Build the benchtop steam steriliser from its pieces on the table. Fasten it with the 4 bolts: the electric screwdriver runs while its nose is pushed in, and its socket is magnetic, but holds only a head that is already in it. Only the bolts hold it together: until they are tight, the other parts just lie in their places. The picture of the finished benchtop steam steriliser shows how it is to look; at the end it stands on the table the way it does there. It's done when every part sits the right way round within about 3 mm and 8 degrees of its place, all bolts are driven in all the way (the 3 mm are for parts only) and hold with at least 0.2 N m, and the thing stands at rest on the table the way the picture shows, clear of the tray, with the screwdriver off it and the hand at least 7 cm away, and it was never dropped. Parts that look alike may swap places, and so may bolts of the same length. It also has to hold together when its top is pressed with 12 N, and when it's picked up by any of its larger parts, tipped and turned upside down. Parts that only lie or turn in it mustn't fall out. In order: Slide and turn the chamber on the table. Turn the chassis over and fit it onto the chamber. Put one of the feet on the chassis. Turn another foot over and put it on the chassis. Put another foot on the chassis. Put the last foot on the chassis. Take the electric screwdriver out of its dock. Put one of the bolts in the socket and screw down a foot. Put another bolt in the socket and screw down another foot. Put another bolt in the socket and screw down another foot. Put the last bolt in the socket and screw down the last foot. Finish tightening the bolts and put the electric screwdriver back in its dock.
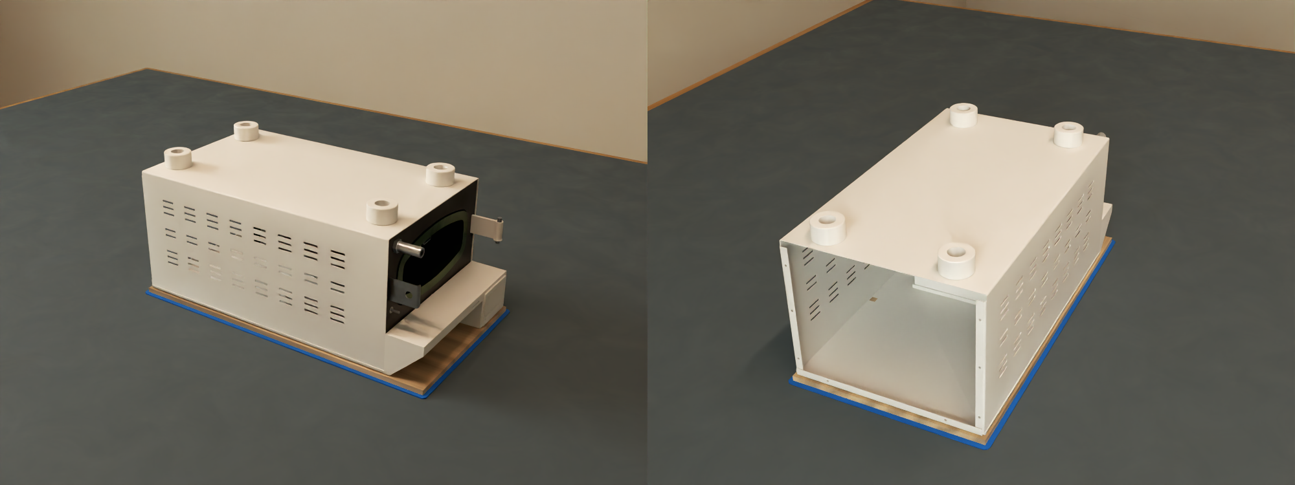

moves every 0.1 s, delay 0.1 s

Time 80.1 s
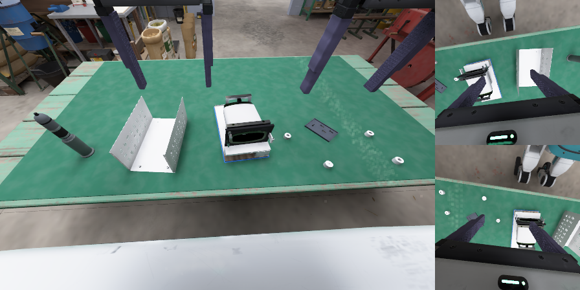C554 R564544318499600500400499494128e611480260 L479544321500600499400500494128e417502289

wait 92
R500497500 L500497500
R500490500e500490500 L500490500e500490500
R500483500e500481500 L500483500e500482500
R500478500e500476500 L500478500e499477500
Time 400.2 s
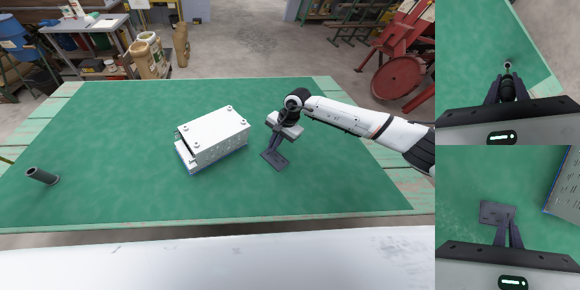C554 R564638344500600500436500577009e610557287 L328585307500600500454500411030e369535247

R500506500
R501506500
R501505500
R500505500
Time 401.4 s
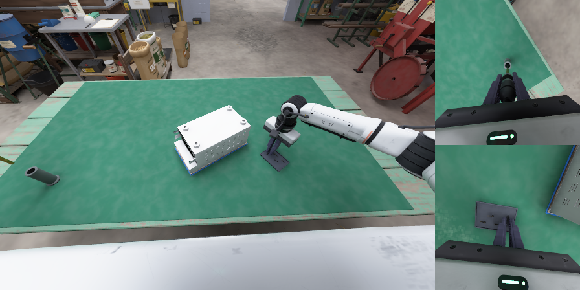C554 R564645344500600500437500578009e609560287 L328585307500600500454500411030e369535247

R500502500
R500502499
R500502499
R501502500
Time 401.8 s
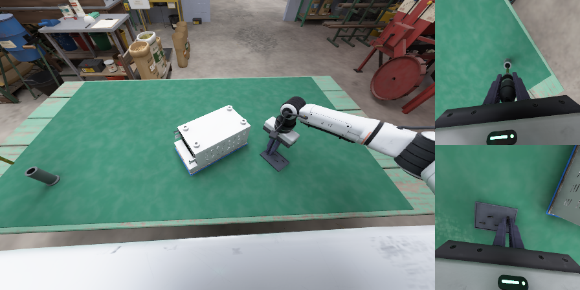C554 R564646344500600501437500578009e609560287 L328585307501600500454500411030e369535247

R501503500
R500500500
hold
hold
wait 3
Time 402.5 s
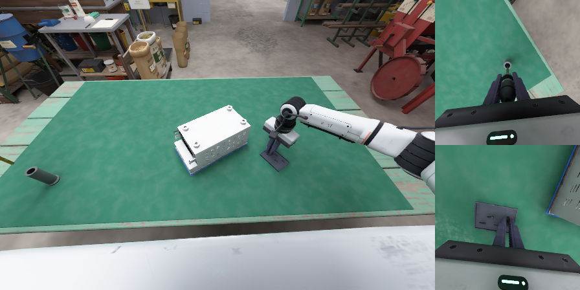C554 R564646344500600501437500578009e609560287 L328585307501600500454500411030e369535247

hold
hold
hold
R501501500
R501501500500500500491
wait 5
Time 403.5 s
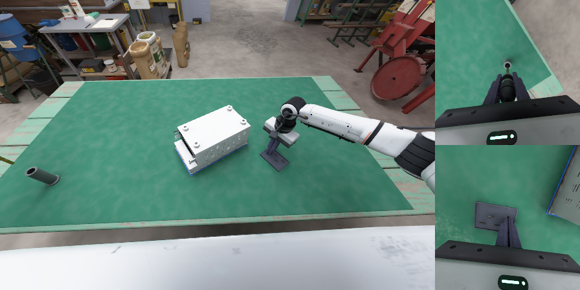C554 R564646344500600500437500578002e609560287 L328585307501600500454500411030e369535247

hold
hold
hold
hold
hold
hold
hold
hold
hold
hold
hold
hold
hold
hold
hold
hold
hold
hold
hold
hold
hold
hold
hold
hold
hold
hold
R500502500
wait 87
R500499499 L503499500
R497491498499501501500 L513500500497501499500
R491482496499502503500 L525501499494503497500
R478482491497505508500 L536502499492504495500
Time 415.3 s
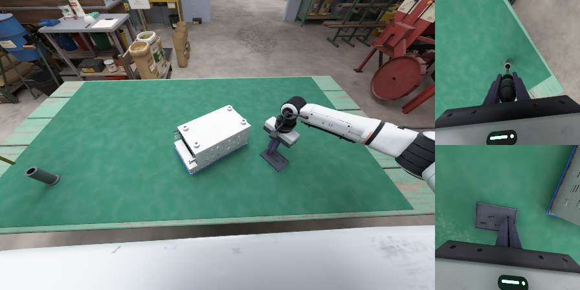C554 R562642343498600500439499579002e610559287 L334586307502600495452497412030e369536247

R467487485495508512500 L544502499491504494500
R462488482494510514500 L548501499490504494500
R461487481495510515500 L550500499490504493500e504497510
R461487481495510515500e504505494 L551500500490504493500e503489510
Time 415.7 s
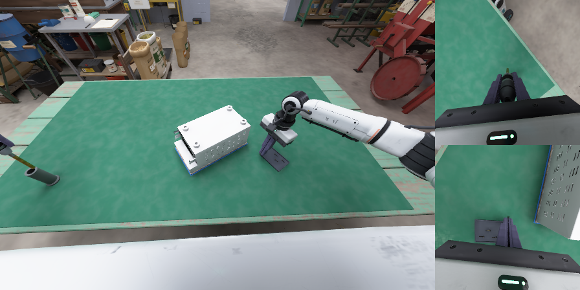C554 R548637337481598494449495586002e611559285 L351587307509598482447490416030e370537250

R460488481494510514500 L551501500491504493500e503488509
R461488481494510514500 L551501499492503493500e504493509
R461485483495510515500e504509492 L552500500493503493500
R461487482495510515500 L551502500494502493500e504499510
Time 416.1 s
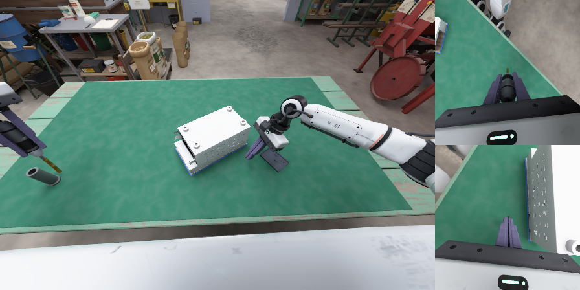C554 R531633328460591491464494593002e612565282 L374590306517593469441484421030e372537254

R461488483494510515500 L551500501495501493500e504497510
R461485485495510515500 L551499502497501493500
R461487482495510514500 L551501501498501493500e504500508
R463487484495510514500 L551502502499500493500
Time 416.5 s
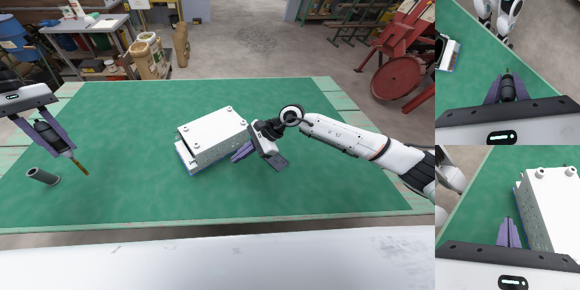C554 R514626321440579492481496598002e612568278 L396589307525589462437485424030e373534258

R467489486495509513500 L552502502501500493500
R476491489496506510500 L552503502502500493500
R484492492498504506500 L551502502503499493500
R492496496499502503500 L551501503505498493500e502501503
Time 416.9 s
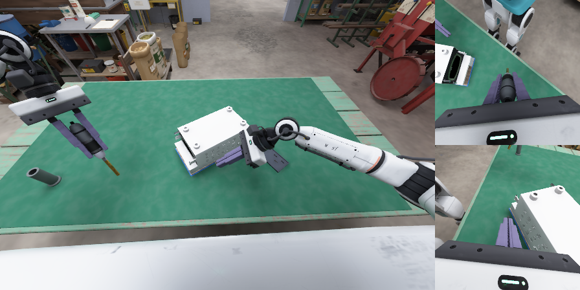C554 R501622315427568495493500600002e612573276 L418591307533587463436492424030e375537261

Re502502502 L551501503506498493500
L551503504508498494500e502504504
L551504505508498494500
L551502505510498493500
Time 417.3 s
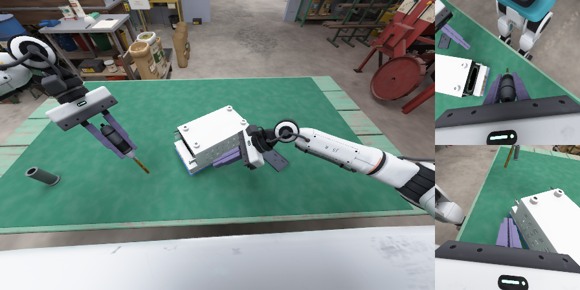C554 R500620314425566495494501600002e612571276 L441591308541587473437505422030e376537263

L552503505511498493500
L552502506511498494500
L552501507512498494500
L549500507512498494500
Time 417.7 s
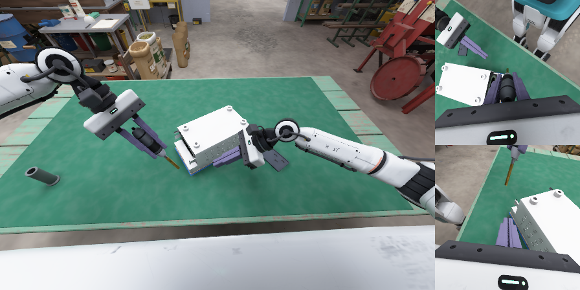C554 R500620314426567495494501600002e612572276 L463593310548587487440522423030e379540266

L543499507511498495500
L532498506509498496500
L521498503506499497500
L511498502
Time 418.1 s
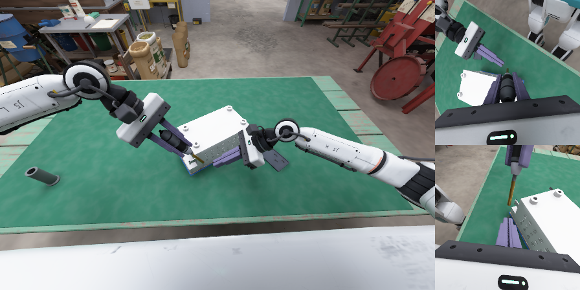C554 R500620314426567495494501600002e612572276 L480594313554584501444536425030e382542270

L503498501501500499500
hold
hold
hold
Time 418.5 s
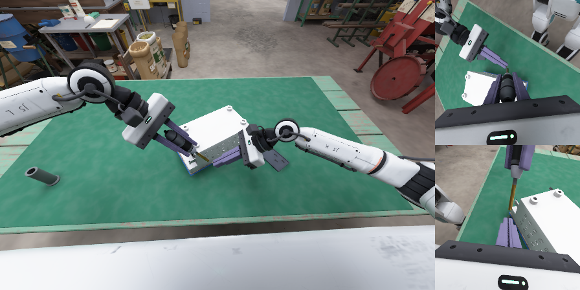C554 R500620314426567495494501600002e612572276 L481593313555584502444538426030e382542271

L500500501
hold
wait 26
L503500499
L506502499
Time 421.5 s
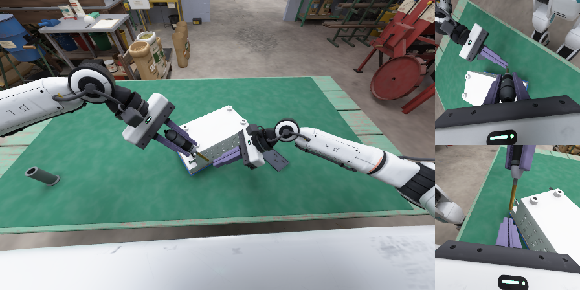C554 R500620314426567495494501600002e612572276 L481594313554584502444538426030e382542271

L508503499
L508503499
L505502500
L502500500
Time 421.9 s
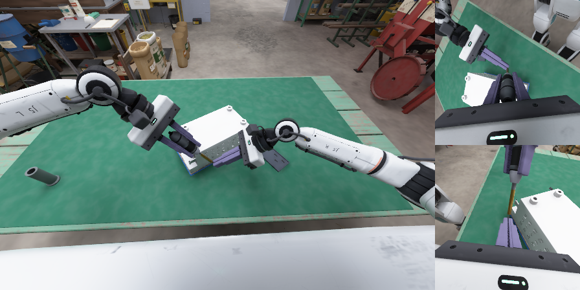C554 R500620314426567495494501600002e612572276 L485595313554584502444538426030e384543273

hold
hold
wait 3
L500500499
L500501499
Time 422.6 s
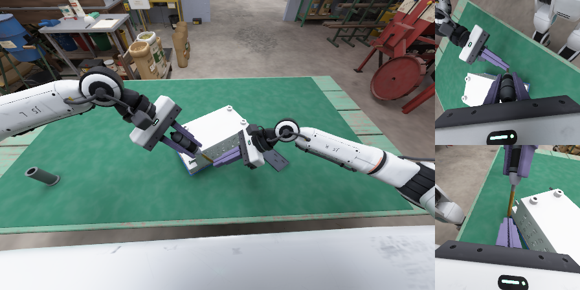C554 R500620314426567495494501600002e612572276 L485595313554584502444538426030e384543273

L501503499e499498500
L502504499
R500499500 L503504500
L504505500
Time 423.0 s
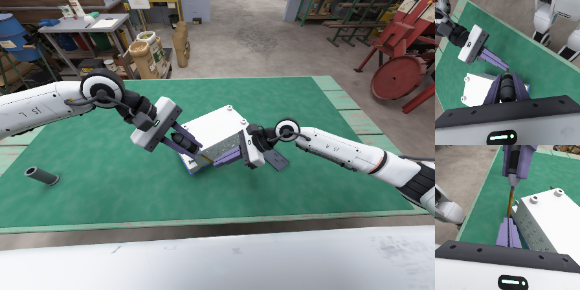C554 R500620314426567495494501600002e612571276 L486596312554584502444538426030e384542273

L504506500
L504506500
hold
hold
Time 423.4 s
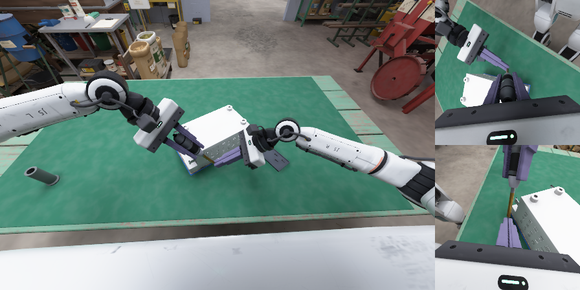C554 R501620314427568495494501600001e613571276 L486597313555584502445538426030e385543274

L502503499
hold
hold
hold
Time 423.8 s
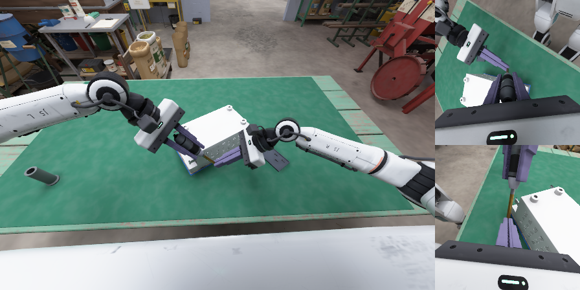C554 R501620314427568495494501600002e612571276 L487597313554584502444538426030e385543274

hold
hold
hold
hold
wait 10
